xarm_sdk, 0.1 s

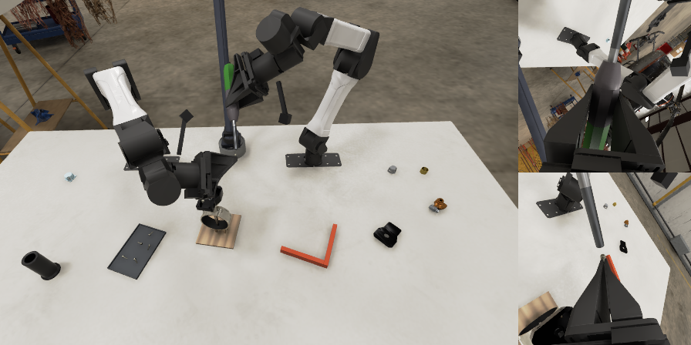R 302 48 260, -31 85 -42, 43 52 74, 2. L 184 49 330, -4 -85 -52, 52 -47 72, 30. Camera 752 130 717, -66 -3 -75, 0 100 -3
right.set_servo_cartesian([301.9, 47.7, 260.3, 119.6, -31.6, -176.8])
right.set_gripper_position(19)
left.set_servo_cartesian([184.2, 48.5, 330.4, 126.2, 27.3, 15.6])
left.set_gripper_position(343)

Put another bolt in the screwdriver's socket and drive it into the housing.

right.set_servo_cartesian([299.2, 47.1, 261.6, 119.8, -32.0, -177.0])
right.set_gripper_position(0)
left.set_servo_cartesian([184.3, 48.6, 330.4, 126.2, 27.3, 15.6])
left.set_gripper_position(230)
